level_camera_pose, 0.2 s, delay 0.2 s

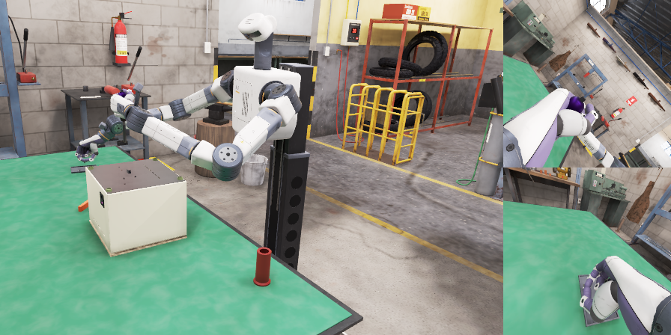R -722 610 1727, -9 92 -38, -100 -7 7, 0, tips 18 40 106, 19 52 108, 7 43 68, -10 41 61, -21 40 55. L -439 257 1493, 7 -9 99, 99 11 -6, 0, tips 36 -63 103, 20 -37 69, 5 -36 69, -9 -32 65, -22 -30 62. Base. Camera 655, 2 32 95, 100 -5 0
R320652682491592462400493507000t500500500i500500500m500500500r500500500l500500500 L390564623507491599599511494000t500500500i500500500m500500500r500500500l500500500 B500500500

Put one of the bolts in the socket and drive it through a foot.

R310659690493598482403497522000t500503498i501498499l500500501 L390564623507492599599511494000t498498499i502492490m500490489r499489488l500489484
